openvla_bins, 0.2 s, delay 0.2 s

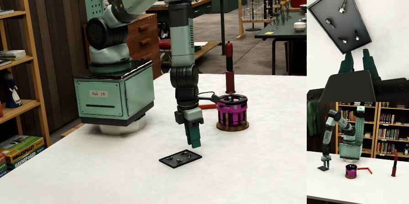R 131 129 1474, 16 93 32, -32 -26 91, 23. Camera 603, -8 -95 -29

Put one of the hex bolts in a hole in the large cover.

125 131 129 127 127 126 43
